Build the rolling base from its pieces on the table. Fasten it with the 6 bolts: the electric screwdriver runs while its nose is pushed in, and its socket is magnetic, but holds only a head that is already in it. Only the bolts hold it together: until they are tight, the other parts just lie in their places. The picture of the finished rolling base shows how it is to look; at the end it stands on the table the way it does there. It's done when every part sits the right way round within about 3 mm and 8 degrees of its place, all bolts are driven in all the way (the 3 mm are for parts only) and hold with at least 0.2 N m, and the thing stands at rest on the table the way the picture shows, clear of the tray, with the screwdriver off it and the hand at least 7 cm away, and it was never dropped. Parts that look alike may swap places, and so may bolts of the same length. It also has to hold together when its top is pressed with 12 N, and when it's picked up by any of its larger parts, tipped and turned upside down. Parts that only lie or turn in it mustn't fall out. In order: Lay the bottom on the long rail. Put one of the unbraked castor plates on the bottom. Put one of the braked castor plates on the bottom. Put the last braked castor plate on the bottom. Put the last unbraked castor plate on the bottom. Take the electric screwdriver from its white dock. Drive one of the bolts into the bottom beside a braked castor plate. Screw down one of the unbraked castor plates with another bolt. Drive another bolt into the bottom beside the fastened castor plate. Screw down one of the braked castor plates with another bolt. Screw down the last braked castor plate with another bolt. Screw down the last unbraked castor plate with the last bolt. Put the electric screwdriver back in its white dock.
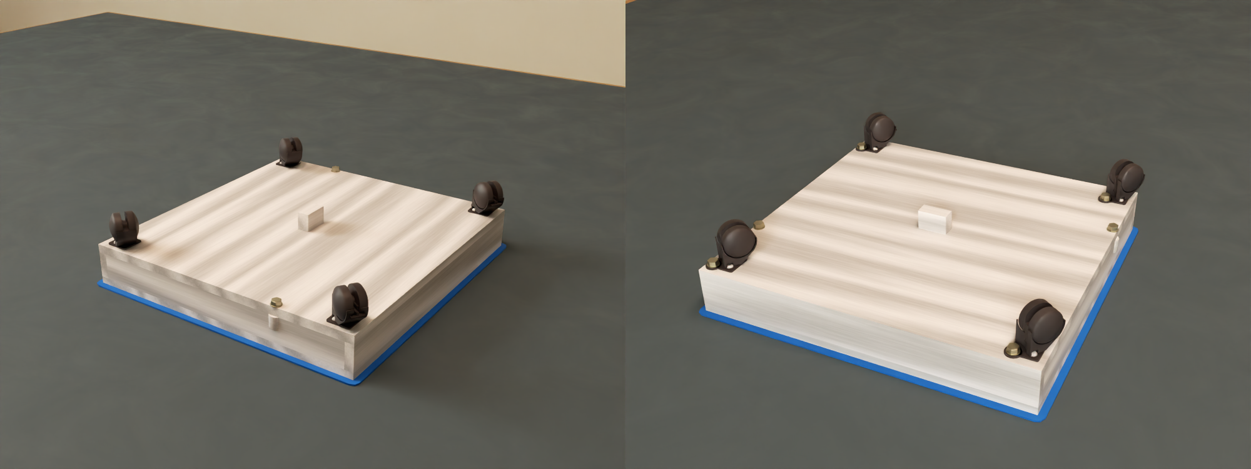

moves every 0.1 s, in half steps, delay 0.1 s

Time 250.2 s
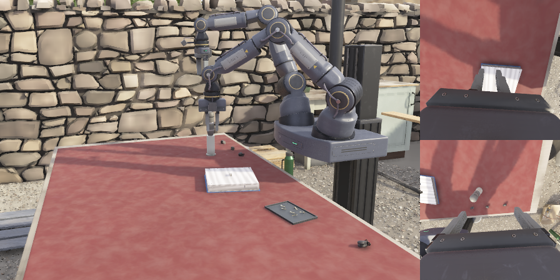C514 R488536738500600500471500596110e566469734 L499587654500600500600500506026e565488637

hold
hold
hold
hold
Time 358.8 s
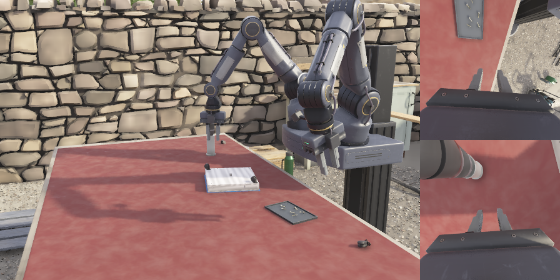C514 R500606694500600500597500476032e543483684 L582586514530593521581464547032e596481552

L514528458483436473500
L515536460482436471500
L514542463481438469500
L515548462479438468500
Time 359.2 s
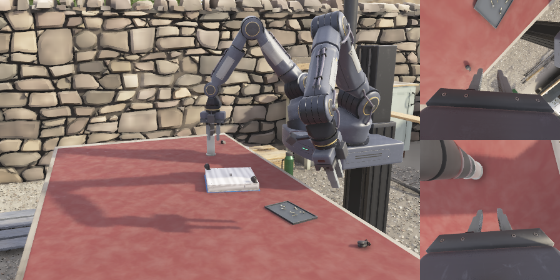C514 R500606694500600500597500476032e543483684 L584592505537589527541458581032e584492547

L516552459479440468500
L515554460477442469500
L515556460476442467500
L513556461473442466500
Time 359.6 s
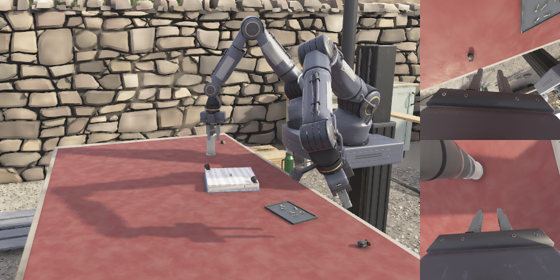C514 R501606694500600500597500476032e543483684 L587604496545583532491468594032e575509540

L514556463473446466500
L514558469477454469500
L517556479483466477500
L517550494489482490500
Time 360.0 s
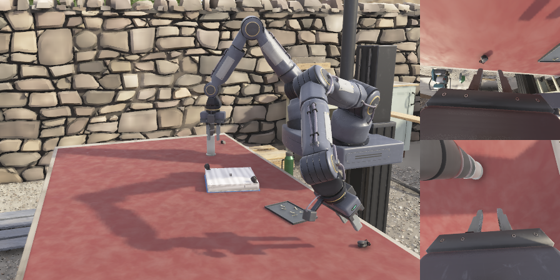C514 R501606694500600500597500476032e543483684 L590616488552577537449493586032e572530533

L515538504495494498500
L507520506
hold
hold
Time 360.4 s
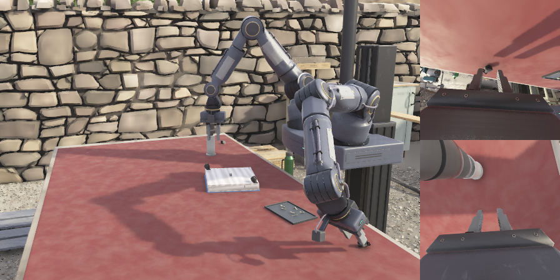C514 R501606694500600500597500476032e543483684 L593625488552577538442499581032e573538531

hold
hold
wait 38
L508502503500498500500
L515508504500496500503
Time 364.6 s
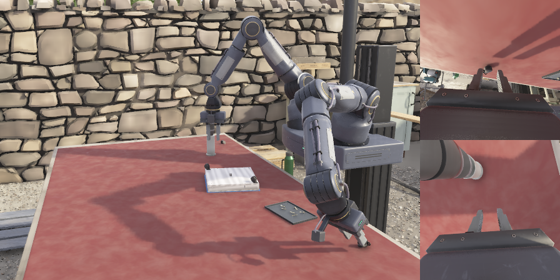C514 R501606694500600500597500476032e543483684 L593625487552577537442499582032e573537531

L519512507
L517512508500498500497
L512512507
L511512508
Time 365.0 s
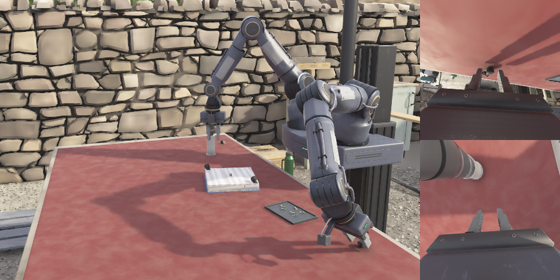C514 R501606694500600500597500476032e543483684 L596628489551577539440499580035e573538530

L508508507
L504502503500500500504
hold
L501498502500500500471
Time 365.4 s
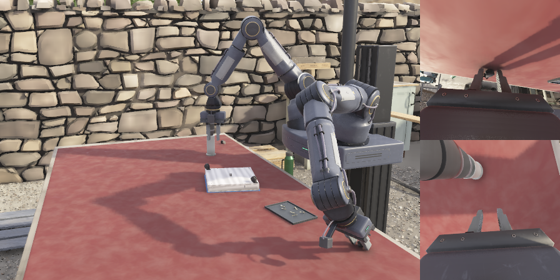C514 R501606694500600500597500476032e543483684 L597629489551576539440499580029e573539530

hold
hold
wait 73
L503492501
L503472501
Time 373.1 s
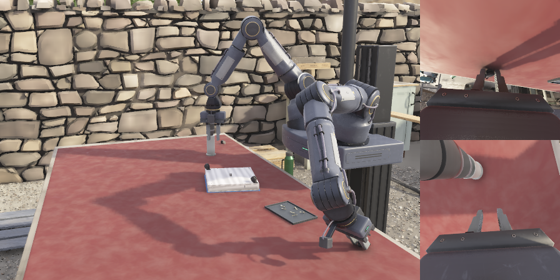C514 R501606694500600500597500476032e543483684 L597629489551576539440499580021e573539530

L500456509500502504500
L495458531503506521500
L490464555507508539500
L487474577508512556500
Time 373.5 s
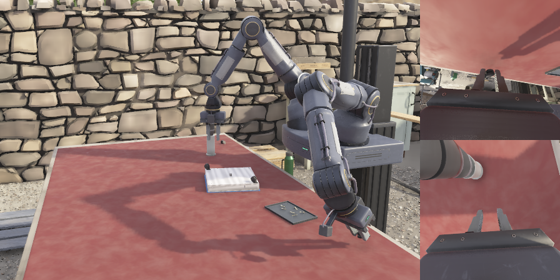C514 R500606694500600500597500476032e543483684 L597623492547579539442495581021e573529532

L483482587505516564500
L483486583503520567500
L485488567498520567500
L494492538495520566500
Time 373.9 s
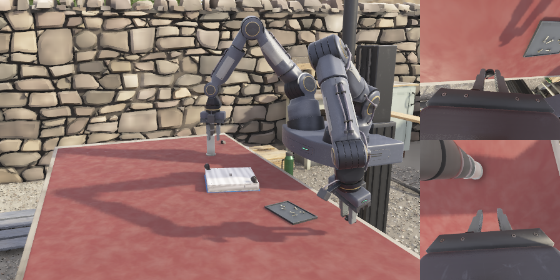C514 R501606694500600500597500476032e543483684 L593619509513591538461469587021e584504536

L499498512491520566500
L505504482487518566500
L511508457482518566500
L518512434477518564500
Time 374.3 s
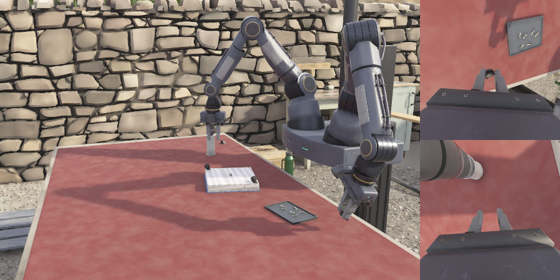C514 R501606694500600500597500476032e543483684 L592619512473590533491464593021e606496530

L520516420471516562500
L520516416470512558500
L520518424473510550500
L514524454481506531500
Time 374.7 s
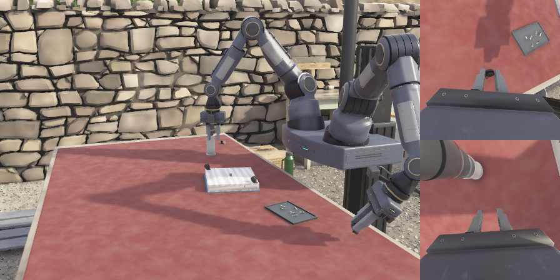C514 R501606694500600500597500476032e543483684 L595622496438576522515484598021e626508520

L507528481492502515500
R501500502 L501524497
L501516502
hold
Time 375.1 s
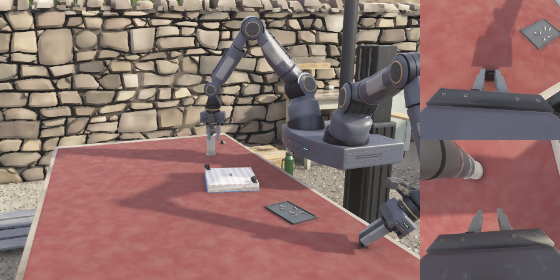C514 R501606694500600500597500476032e543483684 L597627490428567518519495598021e632518515

hold
hold
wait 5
L501500502500500500514
L501500502500500500509
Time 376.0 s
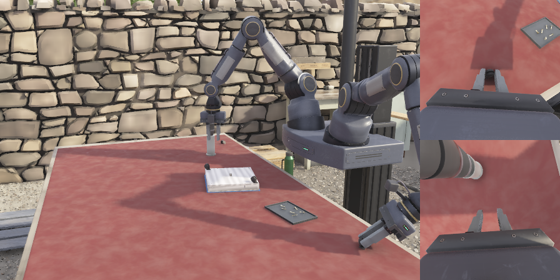C514 R501606694500600500597500476032e543483684 L597628490428567518519495598021e632519515

L501498502
hold
hold
L507492501
L515482500
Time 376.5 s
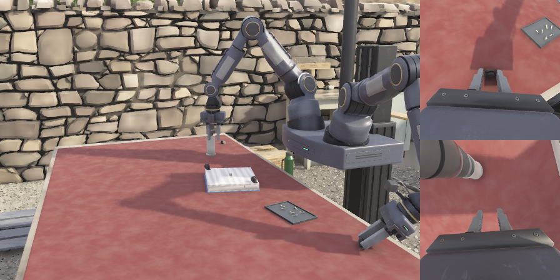C514 R501606694500600500597500476032e543483684 L597628490428567518519495598030e632519515

L521478497
L521480497498500501505
L513486499
L507492501
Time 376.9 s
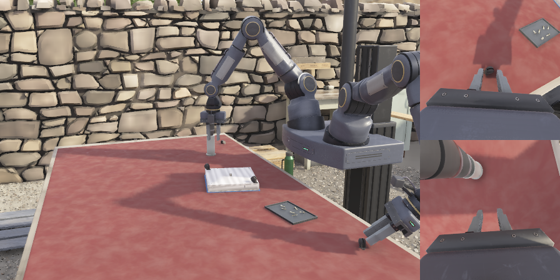C514 R501606694500600500597500476032e543483684 L600625489428567517519495598030e633516516

hold
hold
L501498502500500500497
hold
hold
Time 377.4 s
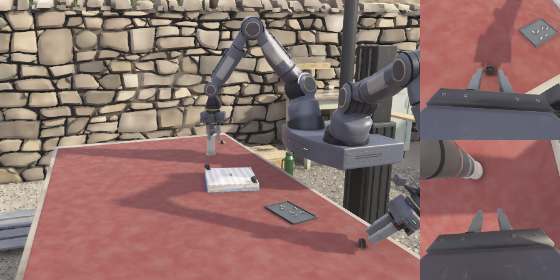C514 R501606694500600500597500476032e543483684 L601624489428567517519495598035e634516516

hold
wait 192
L501494502
L501476502
L501454502496504497503
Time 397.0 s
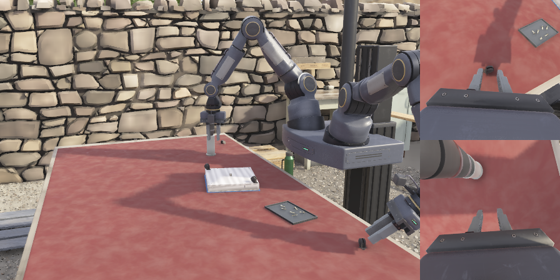C514 R501606694500600500597500476032e543483684 L601624489428567517519495598032e634516516

L499432503483514492500
L495418504472524487500
L495406504464534479500
L495402503460542477494
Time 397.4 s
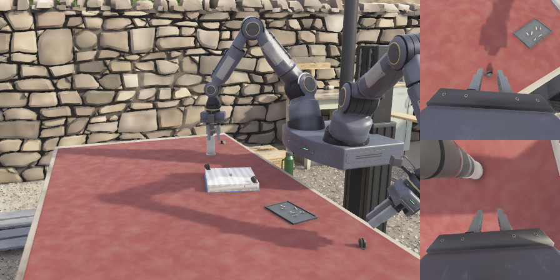C514 R501606694500600500597500476032e543483684 L600611489433573516528505596035e631503522

L495412503461546474500
L495428504463550473493
L497460504465554472500
L496492502467556471500
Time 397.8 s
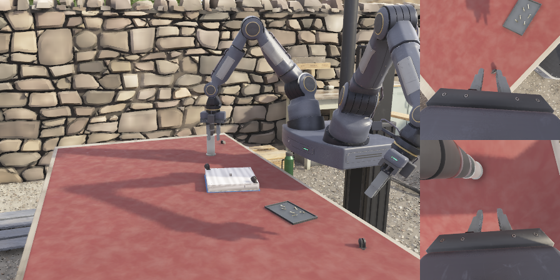C514 R501606694500600500597500476032e543483684 L599593489454588512560521577028e626485537

L494532501472556469500
L494562501477556469500
L496584502479558468500
L497590504483556468500
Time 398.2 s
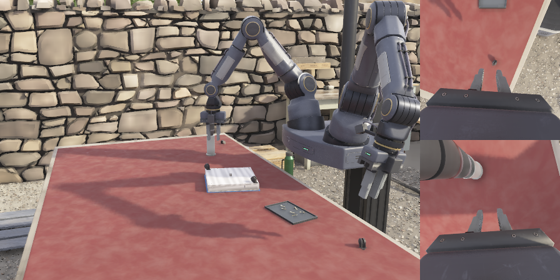C514 R501606694500600500597500476032e543483684 L598598489479598506590517539028e620484538

L497586504488546475500
L499578503492532484500
L501558502496514491500
L499544503
